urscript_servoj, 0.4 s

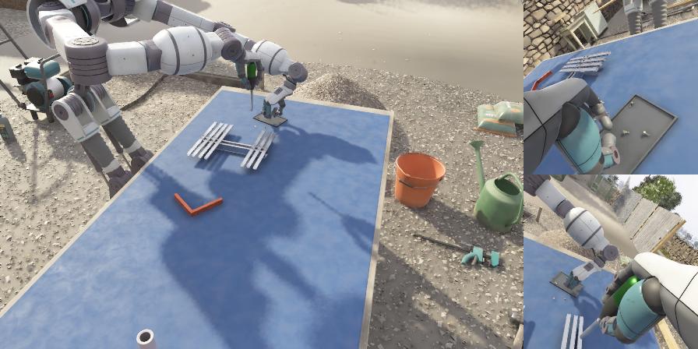R joints 113 44 -94 99 107 -40 -24, 745 -22 329, 9 18 -98, 32 93 20, 21, tips 21 36 153, 34 77 155, 9 77 154. L joints 82 33 -69 52 104 -94 -116, 753 276 22, -2 -3 -100, 63 78 -4, 0, tips 24 -44 133, 27 -72 136, 9 -54 92. Torso joints 493. Base. Camera 1231 -1426 968, -24 77 -59, 95 31 2
servoj([1.9717, 0.7648, -1.6444, 1.7233, 1.8752, -0.7054, -0.4233]) # right
rq_move(211) # right
set_thumb([0.021, 0.036, 0.153]) # right
set_index([0.034, 0.077, 0.155]) # right
set_middle([0.009, 0.077, 0.154]) # right
servoj([1.4290, 0.5812, -1.2083, 0.9001, 1.8209, -1.6448, -2.0167]) # left
rq_move(255) # left
set_thumb([0.024, -0.044, 0.133]) # left
set_index([0.027, -0.072, 0.136]) # left
set_middle([0.009, -0.054, 0.092]) # left
set_torso([0.493])
set_base([0.000, 0.000, 0.0000])

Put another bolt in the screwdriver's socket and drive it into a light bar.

servoj([1.9730, 0.7653, -1.6443, 1.7245, 1.8751, -0.7060, -0.4220]) # right
rq_move(243) # right
set_thumb([0.026, 0.063, 0.144]) # right
set_index([0.030, 0.060, 0.149]) # right
set_middle([0.008, 0.069, 0.150]) # right
servoj([1.4281, 0.5824, -1.2084, 0.9018, 1.8211, -1.6440, -2.0165]) # left
set_index([0.026, -0.073, 0.135]) # left
set_base([0.000, 0.000, 0.0001])
